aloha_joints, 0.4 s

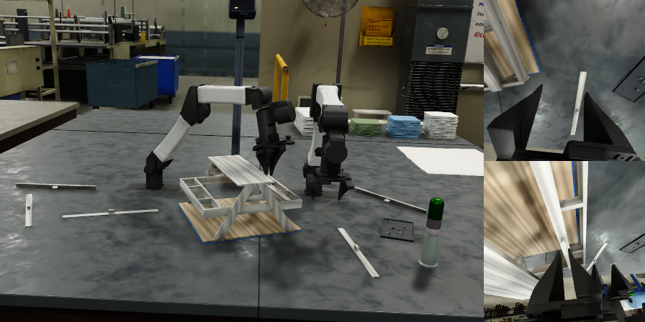R joints 64 39 47 75 103 40, 276 122 141, 34 18 -92, -39 92 4, 15. L joints 1 25 76 79 90 1, 398 295 111, -1 1 -100, 1 100 1, 75. Camera 1751 82 589, -96 -3 -27, -4 100 3
[0.017, 0.439, 1.327, 1.386, 1.576, 0.012, 1.00, 1.122, 0.684, 0.824, 1.309, 1.801, 0.695, 0.19]

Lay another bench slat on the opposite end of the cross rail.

[0.017, 0.439, 1.327, 1.386, 1.576, 0.012, 1.00, 1.122, 0.665, 0.826, 1.308, 1.801, 0.695, 0.19]
